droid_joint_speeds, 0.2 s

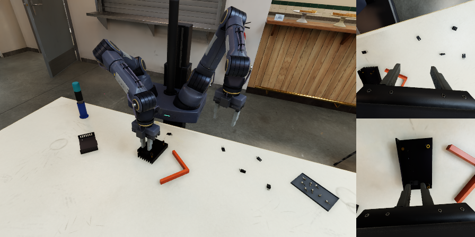R joints -18 65 30 69 -47 71 -111, 505 94 826, 0 0 -100, 17 99 0, 22. L joints 7 4 -12 99 -19 71 -33, 376 388 971, 0 0 -100, 34 94 0, 70. Torso joints 430. Base. Camera 1065 396 1420, -78 -24 -57, -33 94 6

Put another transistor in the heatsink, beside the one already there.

[0.26, -0.46, 0.05, 0.57, 0.06, -0.08, -0.01, 0.80, 0.28, 0.03, -0.11, 0.56, -0.02, -0.69, -1.36, 0.71, 0.000, 0.000, 0.000, 0.00]
